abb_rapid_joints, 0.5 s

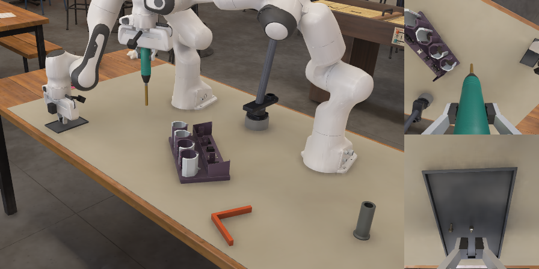R joints -10 34 -7 122 10 24 -24, 598 -532 26, 0 0 -100, 0 100 0, 9. L joints 13 34 58 85 -30 77 96, 431 -202 346, 1 1 -100, 37 -93 -1, 36. Camera 1479 1068 888, -65 -61 -46, -70 72 4
T_ROB_R: MoveAbsJ [-9.5,34.2,-7.2,122.0,9.9,24.5,-24.3], vmax, fine, tool0;
T_ROB_R: g_MoveTo 9.3;
T_ROB_L: MoveAbsJ [13.2,34.2,57.9,85.2,-30.3,77.3,95.6], vmax, fine, tool0;
T_ROB_L: g_MoveTo 35.9;

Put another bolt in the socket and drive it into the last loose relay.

T_ROB_R: MoveAbsJ [-9.9,35.3,-6.9,121.7,10.1,23.5,-24.5], vmax, fine, tool0;
T_ROB_R: g_MoveTo 9.7;
T_ROB_L: MoveAbsJ [13.2,34.2,58.0,85.0,-30.3,77.4,95.5], vmax, fine, tool0;
T_ROB_L: g_MoveTo 26.2;
